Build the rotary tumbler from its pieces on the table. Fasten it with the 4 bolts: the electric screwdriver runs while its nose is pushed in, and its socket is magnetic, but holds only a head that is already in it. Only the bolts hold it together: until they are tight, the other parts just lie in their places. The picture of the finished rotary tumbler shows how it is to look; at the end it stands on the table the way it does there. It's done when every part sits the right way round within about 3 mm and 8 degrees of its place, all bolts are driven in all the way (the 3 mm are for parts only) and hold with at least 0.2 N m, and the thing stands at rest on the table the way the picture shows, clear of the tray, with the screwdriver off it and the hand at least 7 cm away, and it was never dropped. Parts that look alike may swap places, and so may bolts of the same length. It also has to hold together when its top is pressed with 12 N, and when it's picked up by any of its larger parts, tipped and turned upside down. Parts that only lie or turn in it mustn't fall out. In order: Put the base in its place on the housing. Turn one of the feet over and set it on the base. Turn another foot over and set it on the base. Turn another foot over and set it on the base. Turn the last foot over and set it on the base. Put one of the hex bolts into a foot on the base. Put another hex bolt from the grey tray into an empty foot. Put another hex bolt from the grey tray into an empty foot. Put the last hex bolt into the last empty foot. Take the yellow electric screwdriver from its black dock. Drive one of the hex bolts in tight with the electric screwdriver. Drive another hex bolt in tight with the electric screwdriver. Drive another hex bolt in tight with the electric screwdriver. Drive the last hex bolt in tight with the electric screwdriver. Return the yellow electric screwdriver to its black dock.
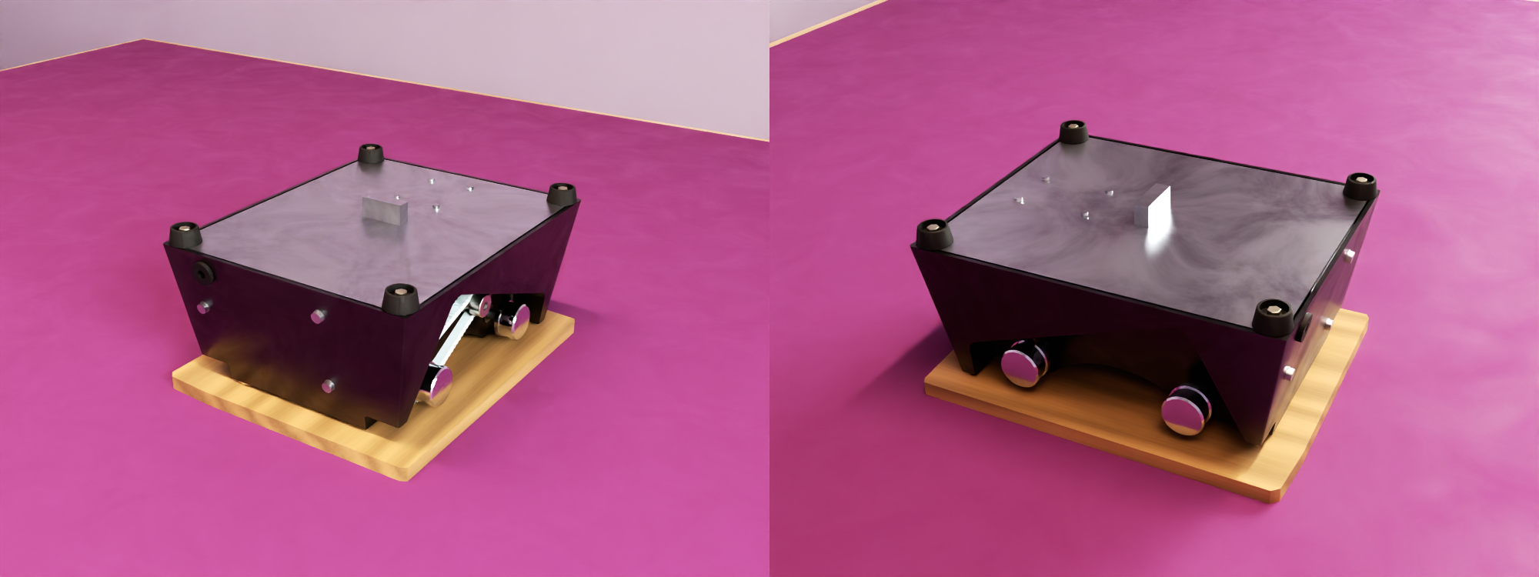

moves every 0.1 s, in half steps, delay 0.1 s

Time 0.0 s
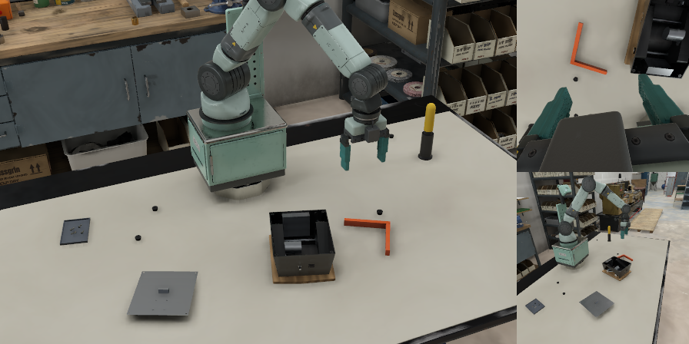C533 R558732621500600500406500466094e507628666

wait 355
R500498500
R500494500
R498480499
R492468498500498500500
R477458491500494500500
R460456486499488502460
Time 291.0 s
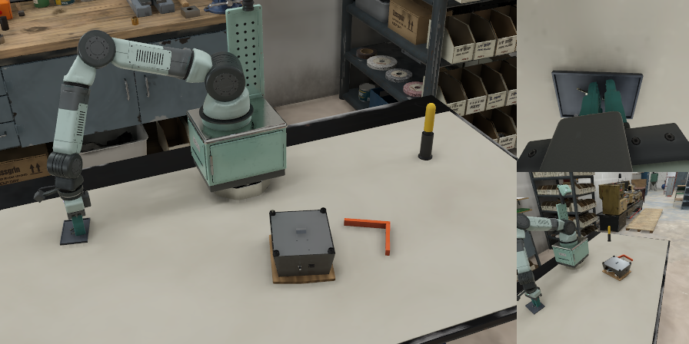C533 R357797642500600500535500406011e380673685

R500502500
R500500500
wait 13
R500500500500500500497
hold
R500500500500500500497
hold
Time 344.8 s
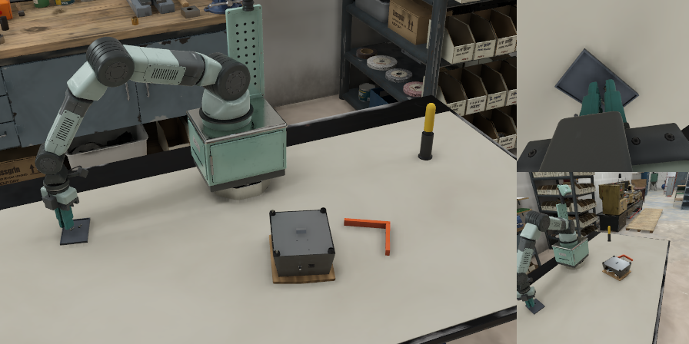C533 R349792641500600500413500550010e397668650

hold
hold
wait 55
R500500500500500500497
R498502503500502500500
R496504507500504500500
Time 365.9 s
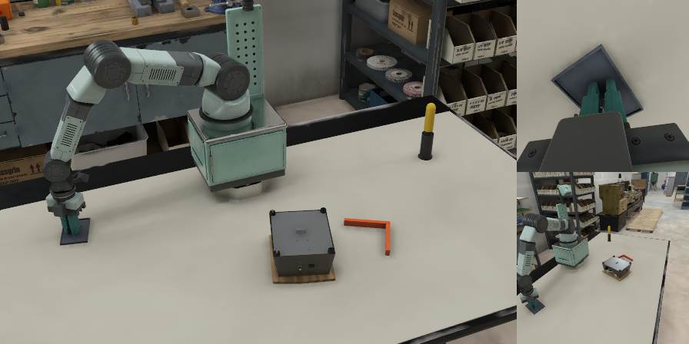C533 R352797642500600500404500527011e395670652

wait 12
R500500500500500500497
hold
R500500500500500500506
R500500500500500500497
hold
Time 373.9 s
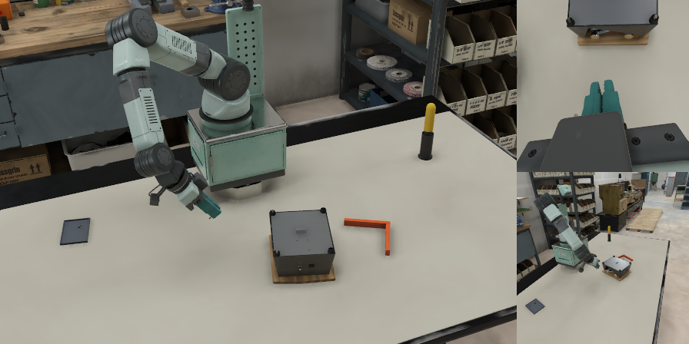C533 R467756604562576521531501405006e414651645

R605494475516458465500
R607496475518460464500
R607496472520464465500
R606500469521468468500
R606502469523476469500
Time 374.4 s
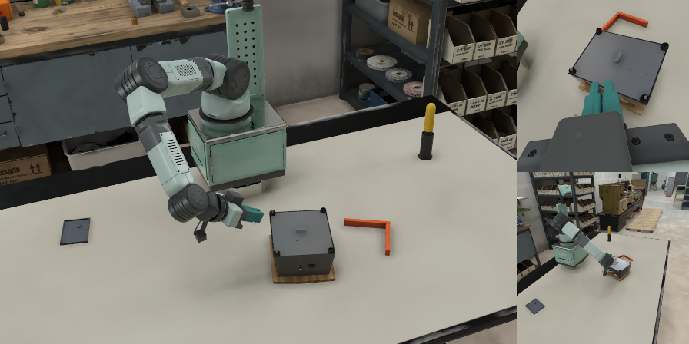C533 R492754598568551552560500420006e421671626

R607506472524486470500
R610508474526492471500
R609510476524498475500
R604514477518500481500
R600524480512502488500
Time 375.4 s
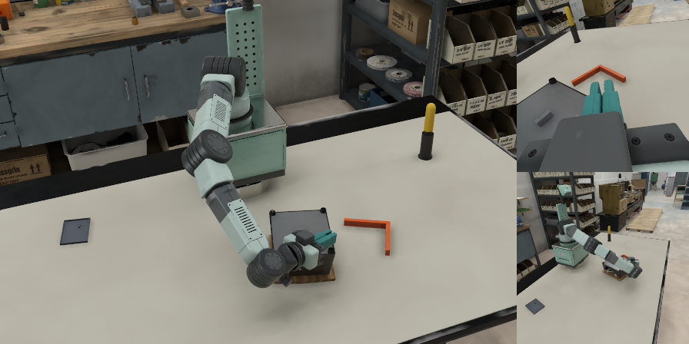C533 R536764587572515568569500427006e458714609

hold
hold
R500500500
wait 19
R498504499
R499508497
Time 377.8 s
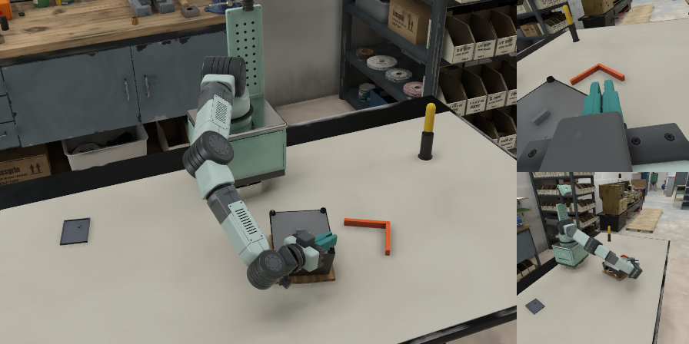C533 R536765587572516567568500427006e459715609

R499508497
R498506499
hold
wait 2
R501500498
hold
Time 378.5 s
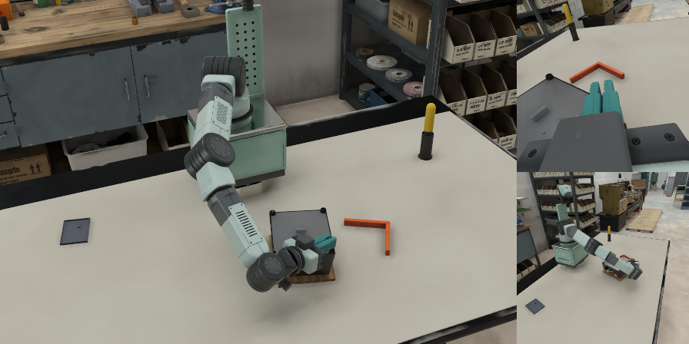C533 R536766587572516567568500427006e460717609

R502500501
hold
R499502502
hold
hold
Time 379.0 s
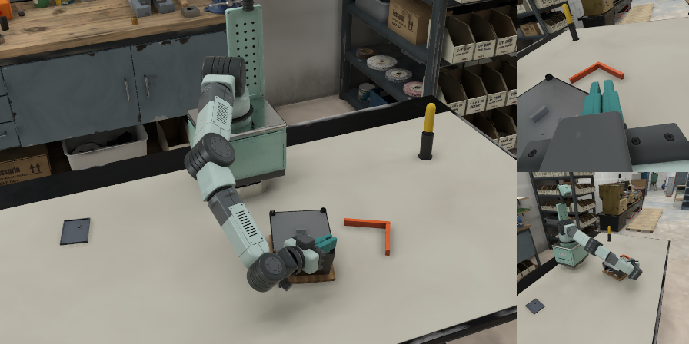C533 R536766587572516567568500427006e460717609

hold
R498500499
hold
hold
R501502498
hold
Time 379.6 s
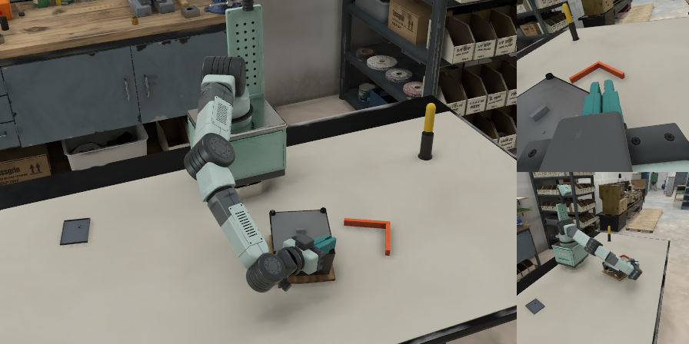C533 R536767587572516567568500427006e460717610

hold
R502500501
hold
R500500500
hold
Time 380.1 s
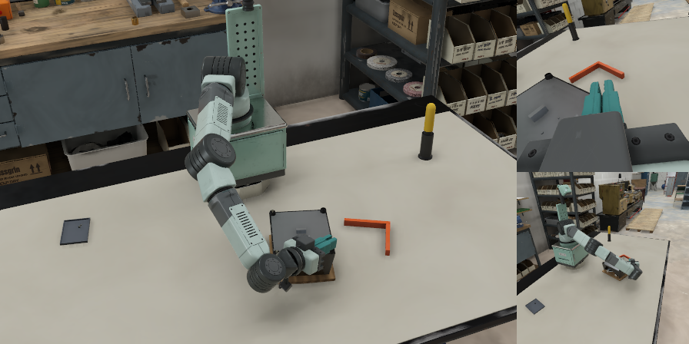C533 R536767587572516567568500427006e460717610

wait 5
R500502500
R499502502
hold
R498500499
hold
hold
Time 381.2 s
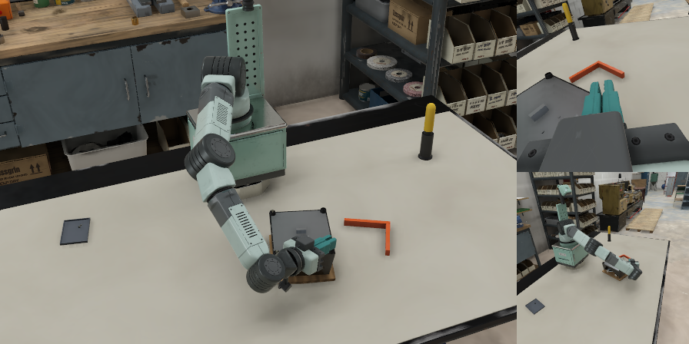C533 R536767587572516567568500427006e460717610

R501502498
hold
hold
R502500501
hold
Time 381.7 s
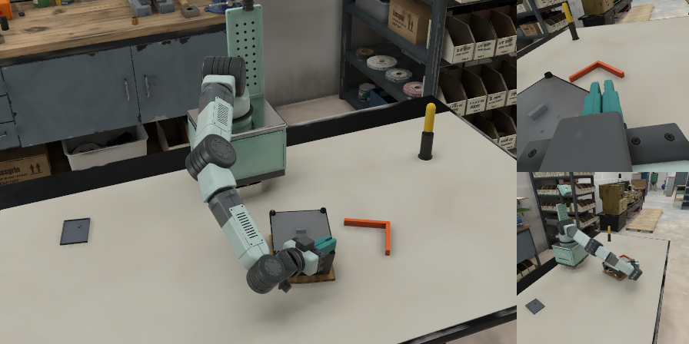C533 R536768586572516567568500427006e460718610

hold
R497502501
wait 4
R500502500500500500500
hold
hold
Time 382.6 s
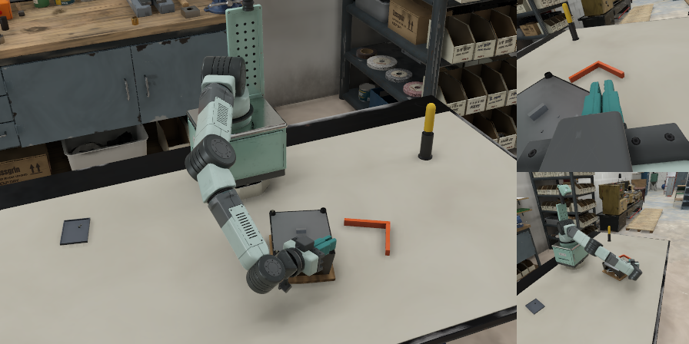C533 R536768587572515567568500427006e460718610

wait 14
R500500500
hold
R502496501
hold
R502498501
R502500501
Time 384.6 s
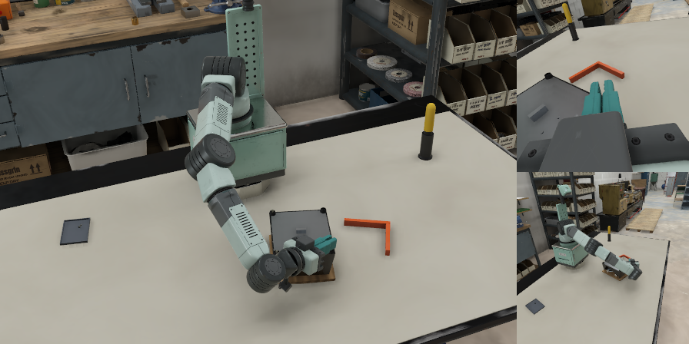C533 R536767587572515567568500427006e460717610

R502500501
R502500501
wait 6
R500502500
hold
hold
R498500499
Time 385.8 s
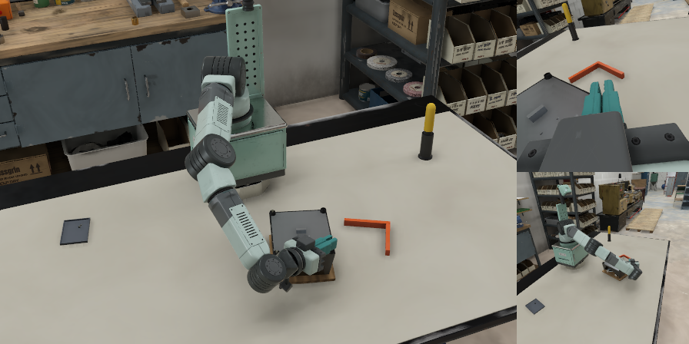C533 R536768587572515567568500427006e460718610

hold
R501502498
R503502499
hold
R501502503
hold
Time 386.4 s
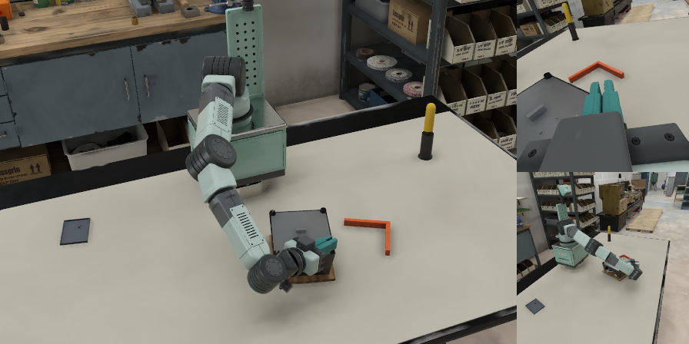C533 R536768587572515567568500427006e460718610

hold
hold
R499500502
R497502501
R498500499
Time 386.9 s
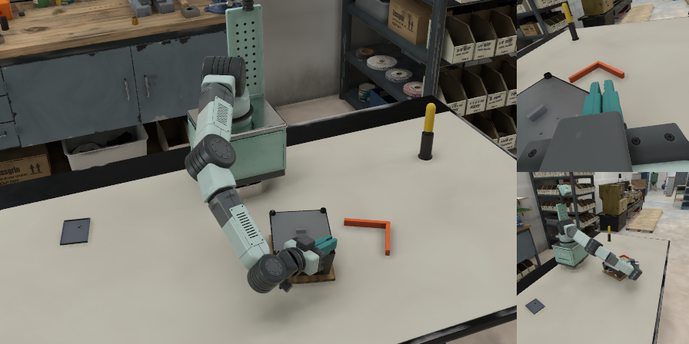C533 R536768587572515567568500427006e460718610

R501500498
hold
hold
R500502500
hold
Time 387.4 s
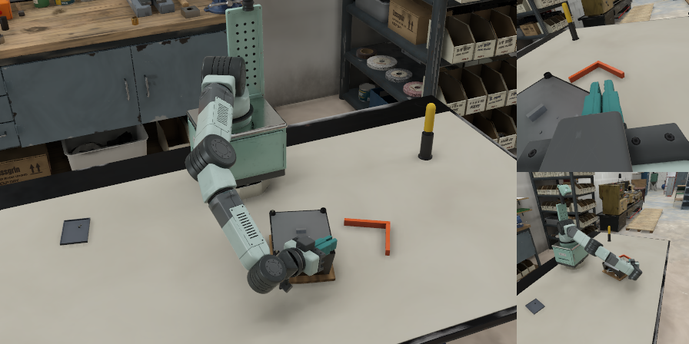C533 R536768587572515567568500427006e460718610

hold
hold
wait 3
R502500501
hold
R502502501
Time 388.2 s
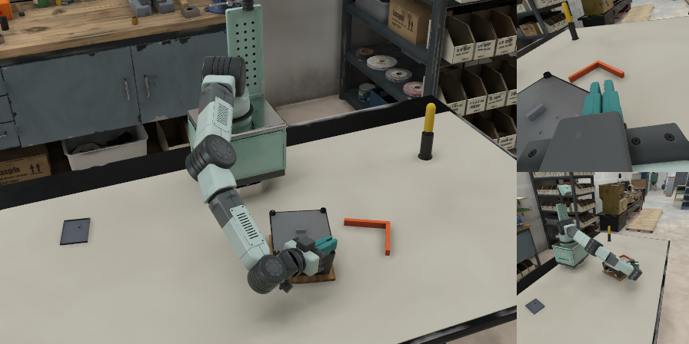C533 R536768587572515567568500427006e460718610

hold
hold
R498500499
hold
hold
R501502498
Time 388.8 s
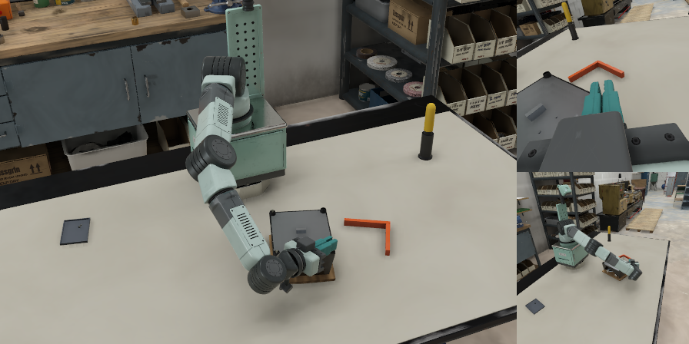C533 R536768587572515567568500427006e461718610

hold
hold
R502500501
hold
R501502503
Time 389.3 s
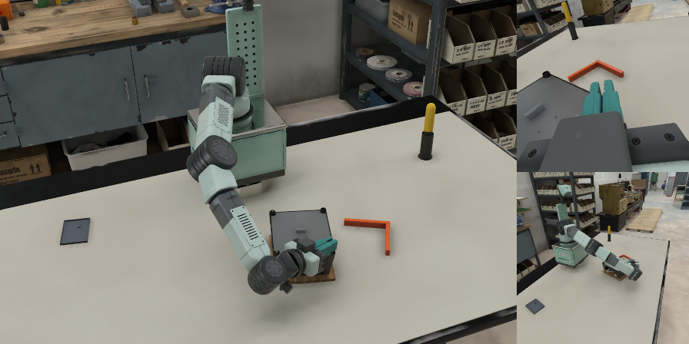C533 R537769587572515567568500427006e461719610

hold
hold
R498500499
hold
R498502499
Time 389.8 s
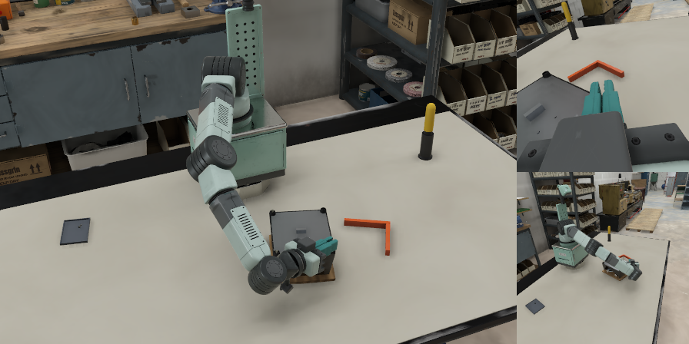C533 R537769587572515567568500427006e461719610

hold
R501500498
R503500499
hold
R502502501
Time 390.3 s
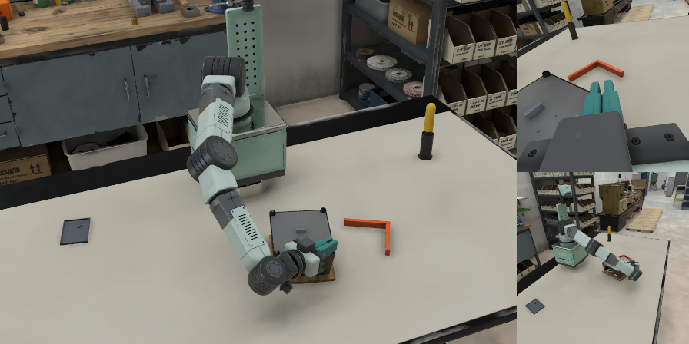C533 R537769587572515567568500427006e461719610

hold
hold
R499500502
R499502502
hold
hold
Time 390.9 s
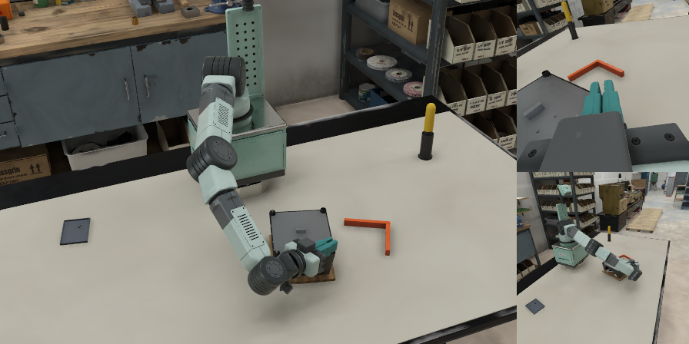C533 R536769587572515567568500427006e461719610

hold
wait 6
R498502499
hold
hold
R499500497
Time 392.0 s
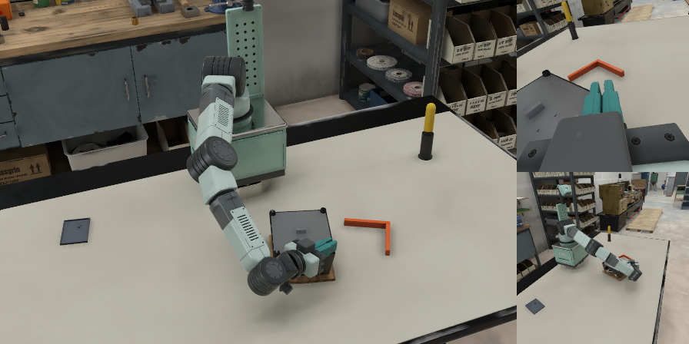C533 R536770587572515567568500427006e461719610

hold
R502502497
hold
R503500499
R502500501
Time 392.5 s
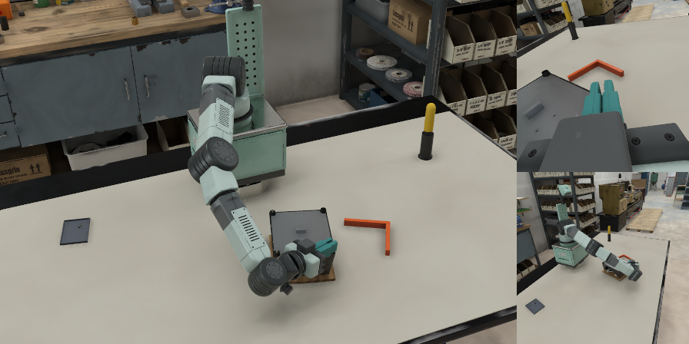C533 R537770587572515568568500427006e462720610

hold
R499502502
hold
hold
R500502500
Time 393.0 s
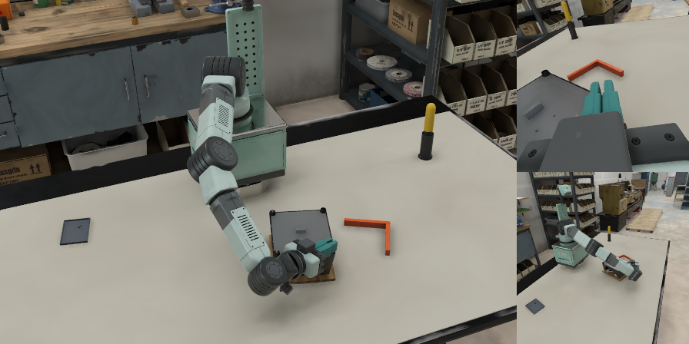C533 R536770587572515567568500427006e461720610

hold
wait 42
R500502500500500500506
hold
hold
hold
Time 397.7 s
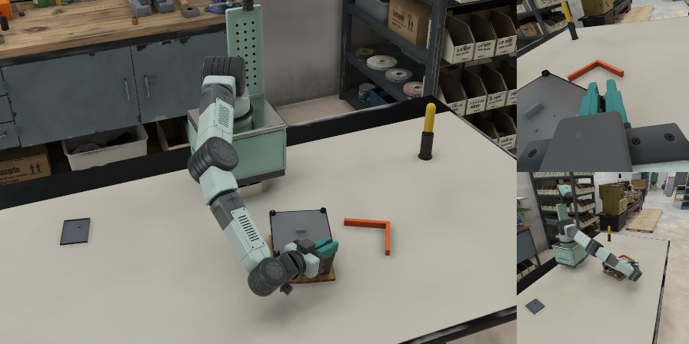C533 R537770587572515567568500427012e462720610

hold
hold
hold
hold
hold
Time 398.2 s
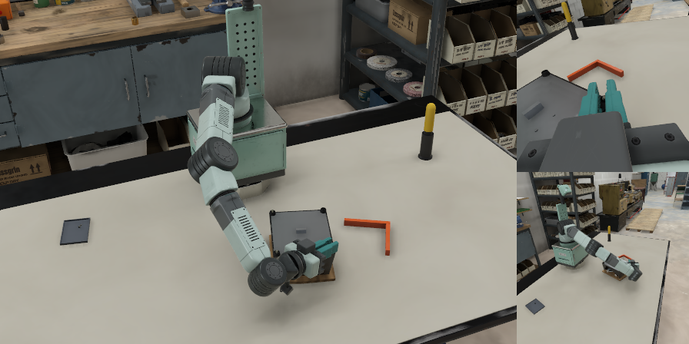C533 R537770587572515567568500427012e462720610

hold
hold
hold
hold
hold
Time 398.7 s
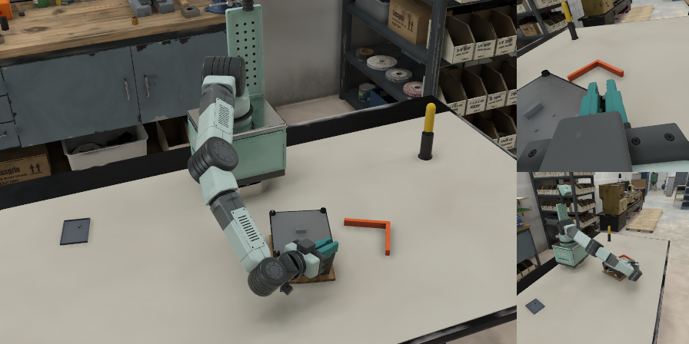C533 R537770587572515567568500427012e462720610

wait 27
R500500500
R500498500
R500492500
R498478499
R496462500500500500503
R485446503498500503500
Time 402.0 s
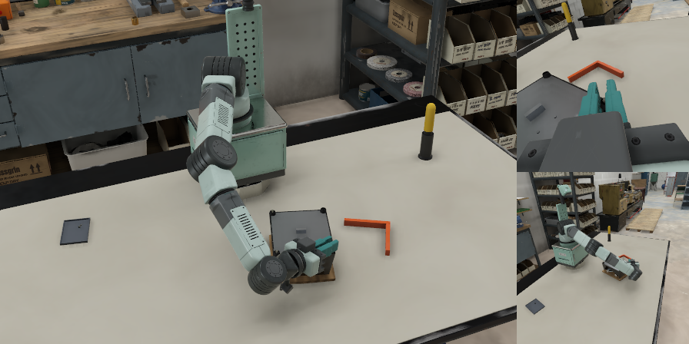C533 R536767587572515567568500427012e459716609

R469432505493500508500
R446430510483500518495
R425438517475500527500
R410446519469500533500
R405458521466500538500e448348546
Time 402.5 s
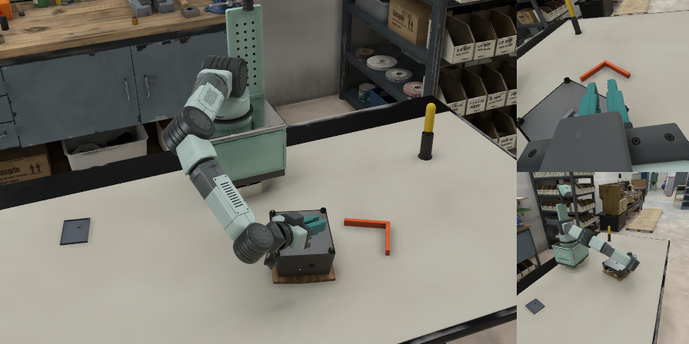C533 R526752589570531565568500427010e446694611

R396466523463498539500
R393474525463498539500
R388478530463498539500
R388482534465500540500
R390488533467500536500
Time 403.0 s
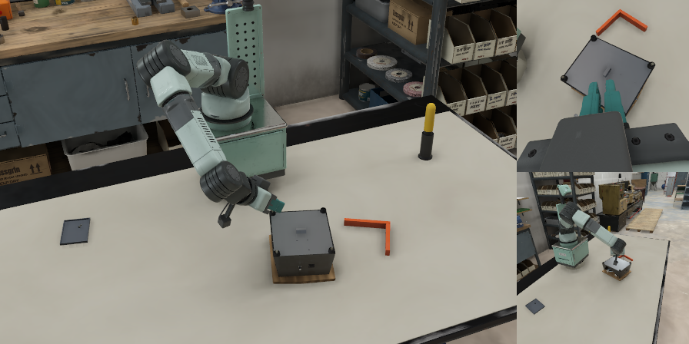C533 R496743596550573546568500427010e434651631

R395494529469498533500
R397496530472498532500
R397496533473500531500
R395498534474504529500
R392502534476510530500
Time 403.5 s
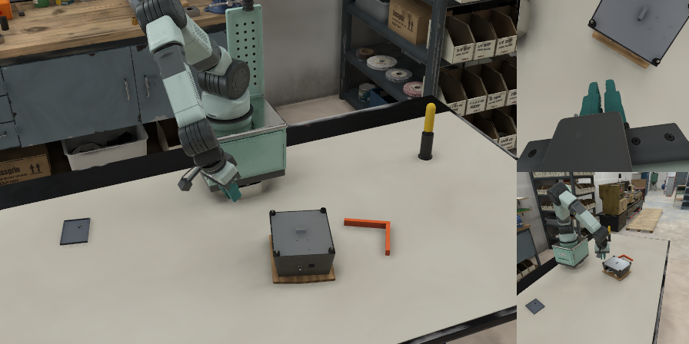C533 R472742604528593525568500427010e434634647

R395506534479522527500
R400506529483532525500
R395510529486544524500
R397512530490552522500
R395512529494558515500
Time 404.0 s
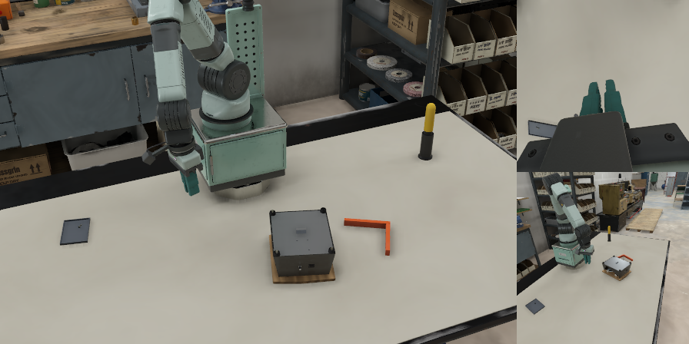C533 R444743612508600504549500413010e438623663

R399512527497562510500
R395518529499570506500
R397524533501572503500
R391524536500580500500
R390524538500584500500
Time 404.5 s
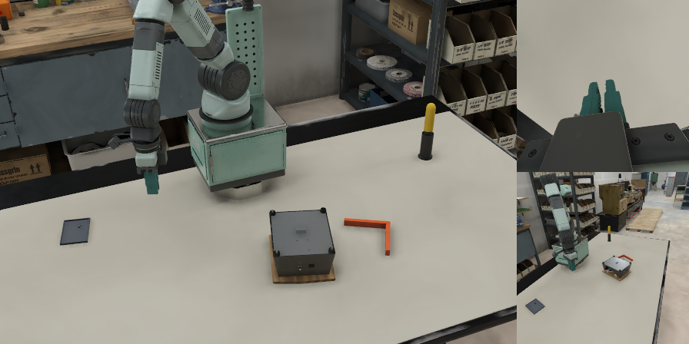C533 R414748621500600500486500401010e431625666

R392524534502584501500
R393528533502584501500
R398532536500586500500
R403536539500586500500
R403544539502584501500
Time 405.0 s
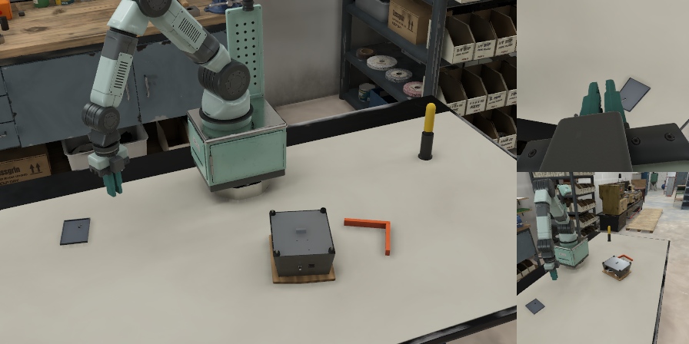C533 R389755629501600500425500433010e422630665

R404550537501584503500
R414556536499578502500
R422562535499572502500
R431574531500558500500
R440584527500542500500
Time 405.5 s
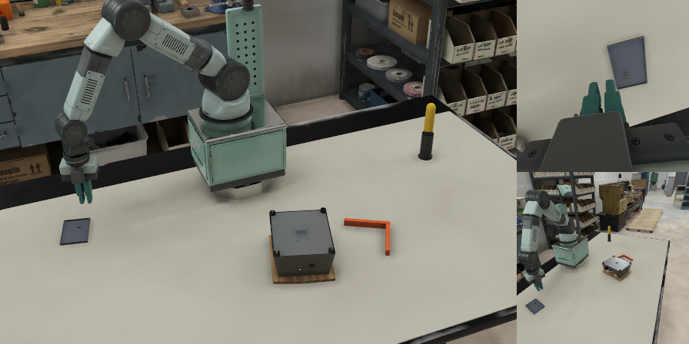C533 R366768639500600500400500500010e408643661

R456588520500524500500
R469584514
R482570508499502502500
R491552504
R497530501
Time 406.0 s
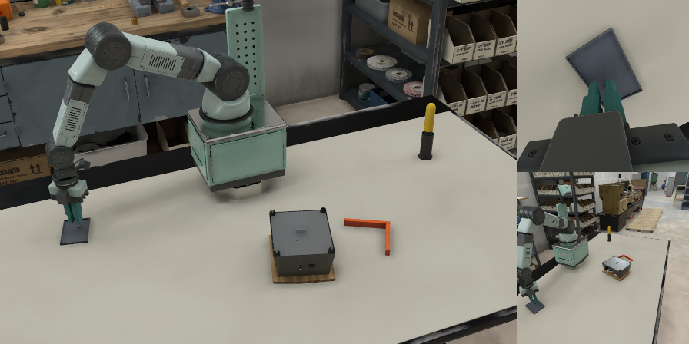C533 R355791644500600500402500521010e394663659

R499514502
hold
hold
R500500500
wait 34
R500504500
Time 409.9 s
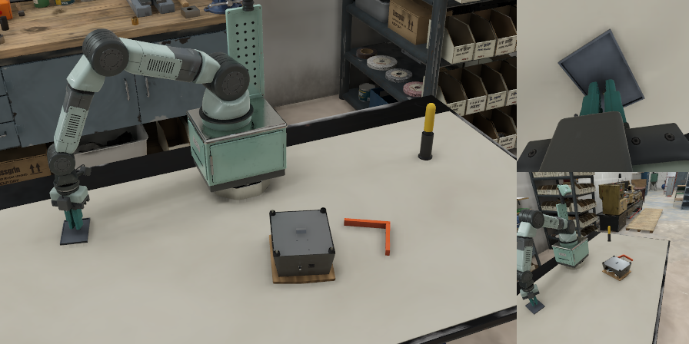C533 R355793644500600500402500521010e393664659

R500510500
R502512501500502500500
R502512501
R502510501
R500508500
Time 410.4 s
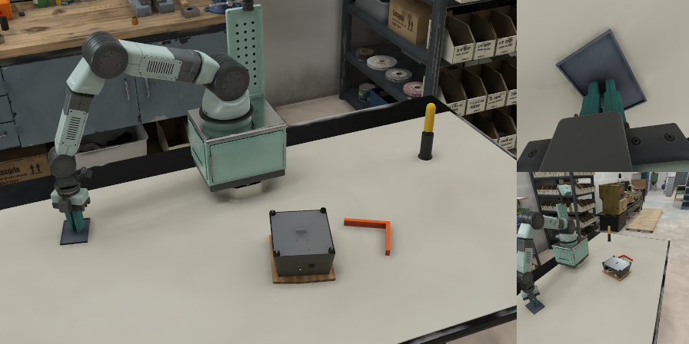C533 R355796644500600500402500522010e393666659

hold
R499504502
hold
R500502500
R499502497
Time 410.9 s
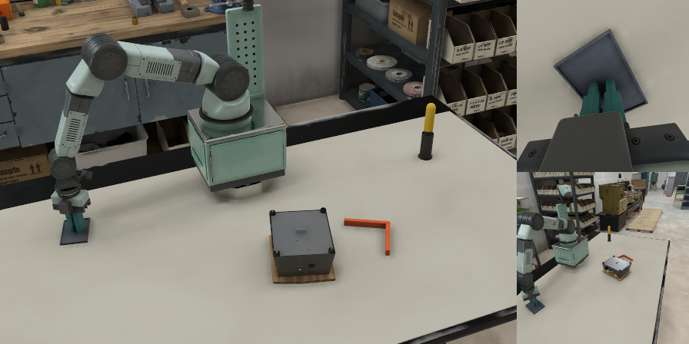C533 R355797644500600500402500522010e392667659

R499504497
R500500500
hold
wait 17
R502500501
hold
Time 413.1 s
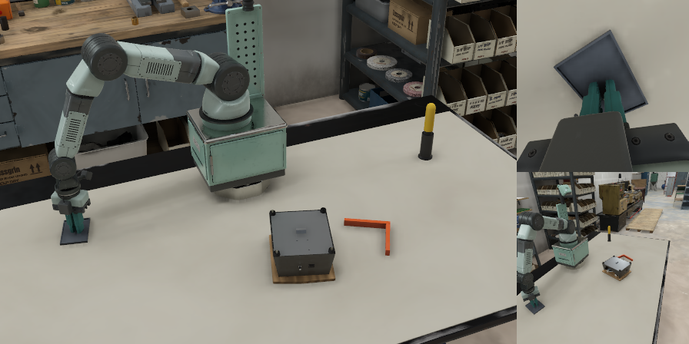C533 R355797644500600500402500522010e392667658

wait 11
R500500500500500500497
hold
hold
hold
hold
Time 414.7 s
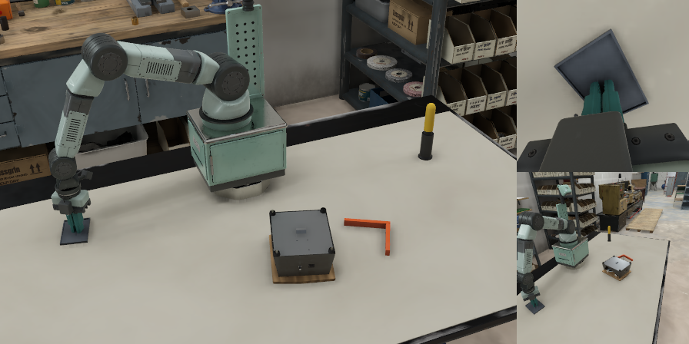C533 R355797644500600500402500522007e392667658

hold
R500500500500500500497
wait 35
R500498500
R499486502
R498470499
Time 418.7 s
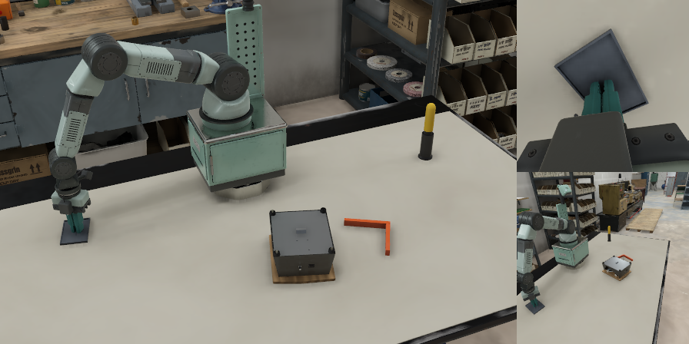C533 R355796644500600500402500522006e392666659

R502448497
R512428488500502500500
R519412479500506500500
R531412467501510498500
R541412457501516498500
